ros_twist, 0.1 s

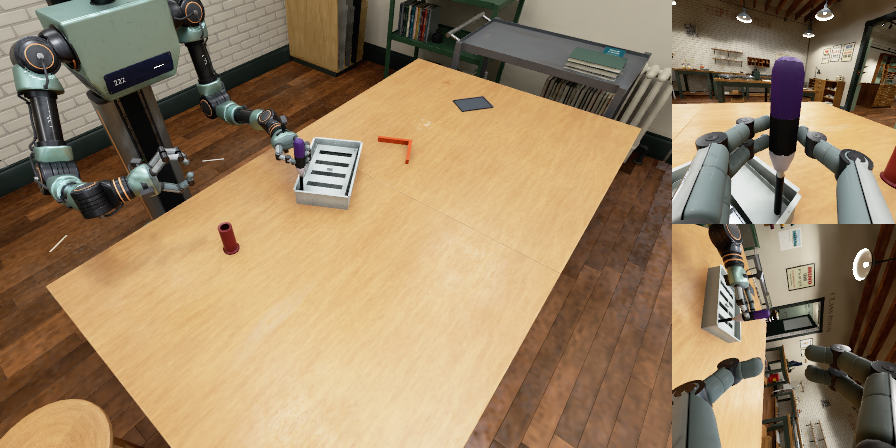R 583 -156 276, 35 94 4, 11 -8 99, 40, tips 0 -29 129, 12 28 131, -12 28 131. L 662 142 163, 93 -38 0, -38 -92 3, 24, tips 0 20 146, 12 -21 146, -12 -21 146. Base. Camera 1371 -516 877, -45 53 -72, 77 64 -1

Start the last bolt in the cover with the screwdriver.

right_twist: {linear: {x: 0.000, y: 0.000, z: 0.000}, angular: {x: 0.00, y: 0.00, z: 0.00}}
right_gripper: {position: 0.041}
right_thumb: {thumb_x: 0.000, thumb_y: 0.000, thumb_z: 0.000}
right_index: {index_x: 0.000, index_y: 0.000, index_z: 0.000}
right_middle: {middle_x: 0.000, middle_y: 0.000, middle_z: 0.000}
left_twist: {linear: {x: 0.005, y: -0.002, z: 0.005}, angular: {x: 0.03, y: -0.01, z: -0.13}}
left_gripper: {position: 0.009}
left_thumb: {thumb_x: 0.000, thumb_y: 0.000, thumb_z: 0.000}
left_index: {index_x: 0.000, index_y: 0.000, index_z: 0.000}
left_middle: {middle_x: 0.000, middle_y: 0.000, middle_z: 0.000}
cmd_vel: {linear: {x: 0.000, y: 0.000}, angular: {z: 0.00}}
